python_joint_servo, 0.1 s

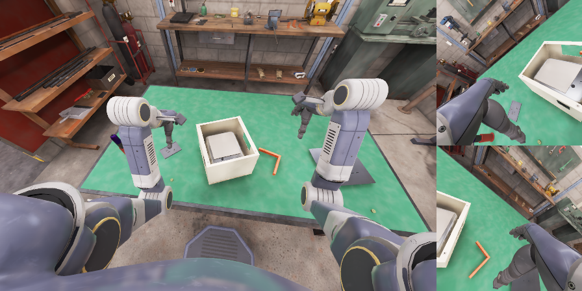R joints 20 45 -15 105 15 -111 5, 525 -239 1112, 0 0 -100, 100 0 0, 96, tips 15 -12 123, 21 106 124, 4 106 125, -13 107 122, -28 104 102. L joints 9 30 -2 123 5 -116 -2, 446 223 1079, 0 0 -100, -100 0 0, 96, tips 15 12 123, 21 -106 124, 4 -106 125, -13 -107 122, -28 -104 102. Torso joints 662. Base. Camera 106 9 1513, 57 7 -82, 13 -99 0
right.servo_j([0.346, 0.789, -0.268, 1.834, 0.261, -1.933, 0.086])
right.gripper.move(0.096)
right.move_thumb(0.015, -0.012, 0.123)
right.move_index(0.021, 0.106, 0.124)
right.move_middle(0.004, 0.106, 0.125)
right.move_ring(-0.013, 0.107, 0.122)
right.move_little(-0.028, 0.104, 0.102)
left.servo_j([0.151, 0.516, -0.042, 2.146, 0.094, -2.016, -0.038])
left.gripper.move(0.096)
left.move_thumb(0.015, 0.012, 0.123)
left.move_index(0.021, -0.106, 0.124)
left.move_middle(0.004, -0.106, 0.125)
left.move_ring(-0.013, -0.107, 0.122)
left.move_little(-0.028, -0.104, 0.102)
torso.move(0.662)
base.move(0.000, 0.000, 0.000)

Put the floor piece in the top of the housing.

right.servo_j([0.345, 0.784, -0.269, 1.835, 0.259, -1.929, 0.087])
left.servo_j([0.153, 0.508, -0.041, 2.146, 0.095, -2.008, -0.041])
